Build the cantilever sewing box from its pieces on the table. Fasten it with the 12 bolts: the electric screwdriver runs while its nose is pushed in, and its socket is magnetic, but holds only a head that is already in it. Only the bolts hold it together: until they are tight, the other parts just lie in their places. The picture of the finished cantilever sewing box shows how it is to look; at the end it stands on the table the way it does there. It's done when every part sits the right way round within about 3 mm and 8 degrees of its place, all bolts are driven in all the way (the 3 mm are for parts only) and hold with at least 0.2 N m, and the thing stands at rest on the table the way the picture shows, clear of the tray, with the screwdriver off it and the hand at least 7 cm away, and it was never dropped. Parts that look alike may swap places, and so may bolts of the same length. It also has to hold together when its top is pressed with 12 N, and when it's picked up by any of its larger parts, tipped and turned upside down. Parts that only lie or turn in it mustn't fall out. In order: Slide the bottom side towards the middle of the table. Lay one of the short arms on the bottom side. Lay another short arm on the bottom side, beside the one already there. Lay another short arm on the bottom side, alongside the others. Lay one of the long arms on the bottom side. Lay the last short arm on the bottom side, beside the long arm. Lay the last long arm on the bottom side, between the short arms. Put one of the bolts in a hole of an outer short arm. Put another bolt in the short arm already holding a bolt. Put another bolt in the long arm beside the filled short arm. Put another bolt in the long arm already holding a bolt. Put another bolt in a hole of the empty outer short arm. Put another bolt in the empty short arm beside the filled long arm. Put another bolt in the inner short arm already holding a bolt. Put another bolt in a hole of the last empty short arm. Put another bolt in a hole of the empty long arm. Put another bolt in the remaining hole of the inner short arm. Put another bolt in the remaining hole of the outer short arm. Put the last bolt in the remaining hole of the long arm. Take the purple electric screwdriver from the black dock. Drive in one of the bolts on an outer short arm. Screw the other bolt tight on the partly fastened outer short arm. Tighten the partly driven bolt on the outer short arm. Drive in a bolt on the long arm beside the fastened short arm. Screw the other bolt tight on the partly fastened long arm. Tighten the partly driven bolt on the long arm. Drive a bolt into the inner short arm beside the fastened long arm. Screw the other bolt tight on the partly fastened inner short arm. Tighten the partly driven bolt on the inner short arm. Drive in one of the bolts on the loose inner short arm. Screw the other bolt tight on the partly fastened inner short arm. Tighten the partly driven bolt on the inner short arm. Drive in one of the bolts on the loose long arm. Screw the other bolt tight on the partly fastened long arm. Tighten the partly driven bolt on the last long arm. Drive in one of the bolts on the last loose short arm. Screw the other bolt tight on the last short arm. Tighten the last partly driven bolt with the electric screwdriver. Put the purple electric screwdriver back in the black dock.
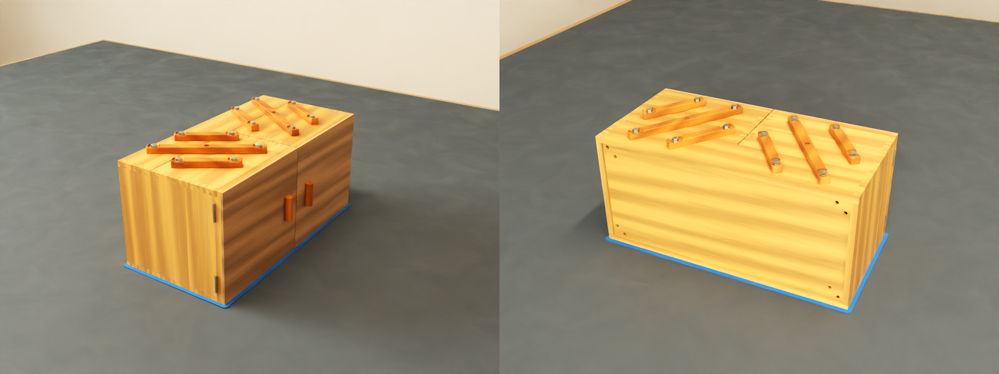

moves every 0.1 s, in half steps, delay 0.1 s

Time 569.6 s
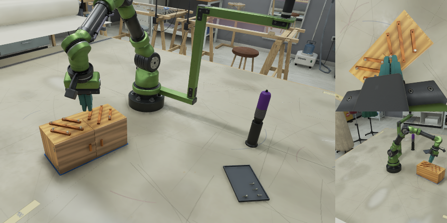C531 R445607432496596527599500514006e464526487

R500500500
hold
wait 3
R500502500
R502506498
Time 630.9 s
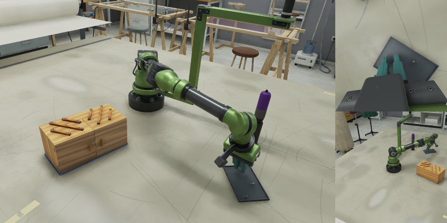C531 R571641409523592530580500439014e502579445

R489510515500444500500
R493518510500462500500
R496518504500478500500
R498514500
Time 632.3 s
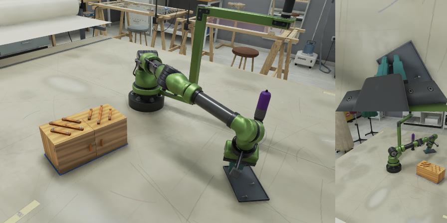C531 R568645412509593537598499478014e510582447

hold
hold
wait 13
R500496500498498502504
R502484500494494502500e498492500
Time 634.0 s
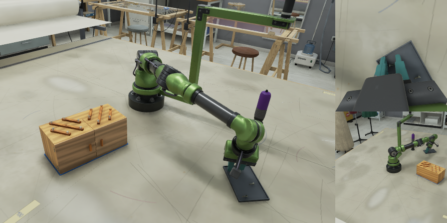C531 R568645412509592537598499478021e510582447

R504474498488486501500
R502474496476474501500
R502482494464464504500
R502490494458458502500
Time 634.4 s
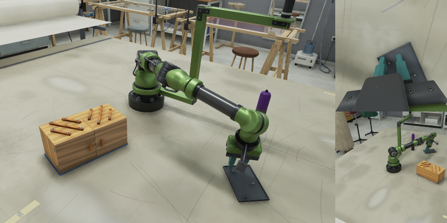C531 R569641412504596528599499489025e509578447

R502496494458456498500
R502498494460456494500
R504498494459456490503e448470499
R504500494459456486500
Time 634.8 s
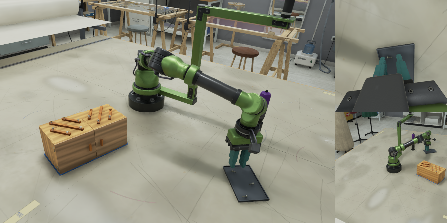C531 R569640410501600498598500521025e502568448

R504500496461456484500
R504500498463456480500
R504498500465456478496e428498500
R502500500467456476500
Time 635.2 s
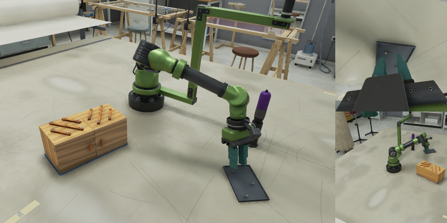C531 R570640409517594472586500551028e489563448

R500500500471456471500
R500500500472454469507
R500500500474454467500
R498502500476456465500e414566502
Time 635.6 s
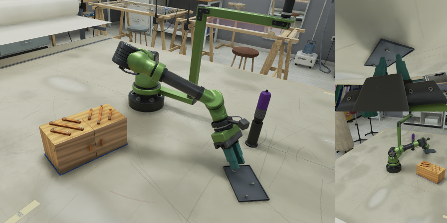C531 R570640409546580462564500577024e472567448

R498502500480460465500
R498502500486466471500e458528508
R498504500491472476504e494478508
R498504498493476478500
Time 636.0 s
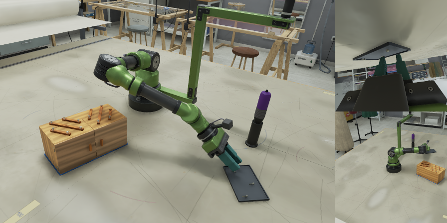C531 R570640409573560469539500592024e458577449

R498498496493478478497
R496494496493482480500
R498498500497488488500
hold
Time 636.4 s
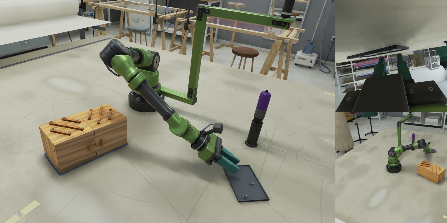C531 R569640409586547479524500597028e465566450

hold
hold
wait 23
R498500500500498500486
R496502502500496500500
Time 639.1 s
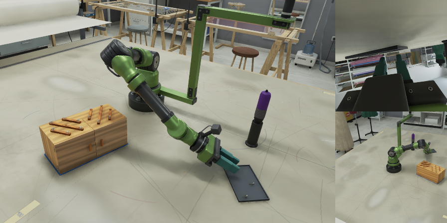C531 R569640409587545480522500598025e466566450

R496502504500496500500
R498504502
hold
R500504502
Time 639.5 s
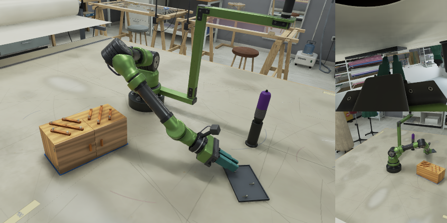C531 R568641409587545482520500598011e466565450

R500504502
R500504502
R502504500
R500506500
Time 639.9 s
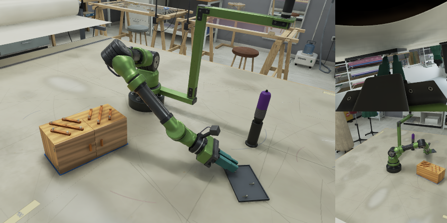C531 R568641409587545482520500598011e466566450

R500506500
R498506500
R500506498
R500506498
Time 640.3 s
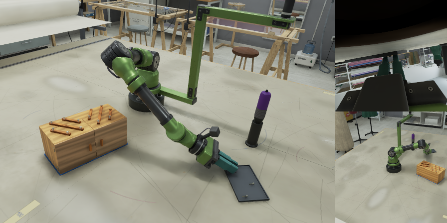C531 R568643409587545482520500598011e466567450

R500504500
R500504500
R500504500
hold
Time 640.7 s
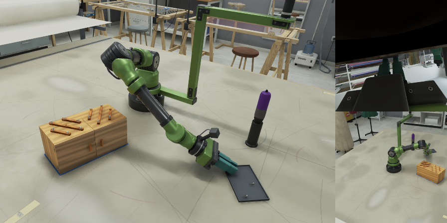C531 R568644409587545482520500598011e466568449

hold
R498504502500500500488
hold
hold
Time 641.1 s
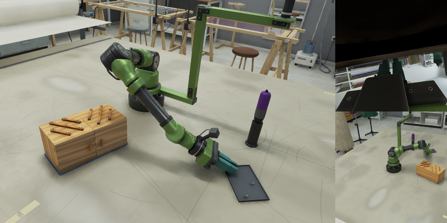C531 R568644409588544482520500598011e466568449

R500504500
R500504500500500502500
hold
hold
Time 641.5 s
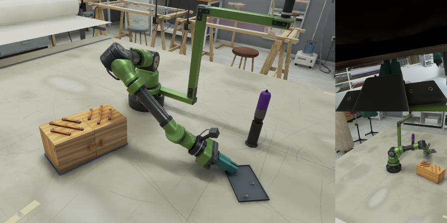C531 R568644409588545482520500598006e465568449

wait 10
R498498500
R494484498502504504500
R488468499503508510500
R470462496505516518500
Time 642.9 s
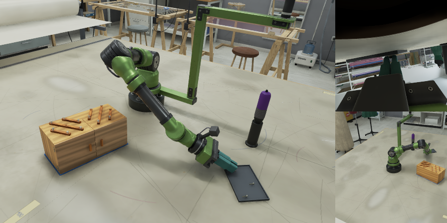C531 R567641409586547481522500598006e466566450

R453462490507524526500
R443472491510530532500
R442482493514532533500
R439488491516532531500
